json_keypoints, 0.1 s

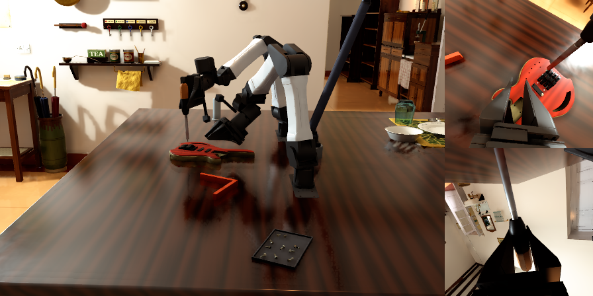R 457 33 949, 40 90 -15, -91 41 4, 29. L 367 76 854, 72 25 -65, 35 -94 3, 24. Camera 263 1599 1262, 4 -96 -28, -100 -4 1
{"right": {"points": [408.3, -75.4, 966.8, 479.3, 22.7, 948.3, 434.4, 43.2, 950.4]}, "left": {"points": [280.8, 45.6, 931.8, 375.1, 55.0, 855.0, 359.5, 96.5, 853.7]}}

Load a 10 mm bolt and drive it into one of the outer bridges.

{"right": {"points": [404.4, -79.7, 957.3, 475.3, 17.7, 940.5, 440.2, 35.4, 941.3]}, "left": {"points": [280.7, 45.4, 931.8, 375.0, 54.9, 855.0, 359.4, 96.5, 853.7]}}
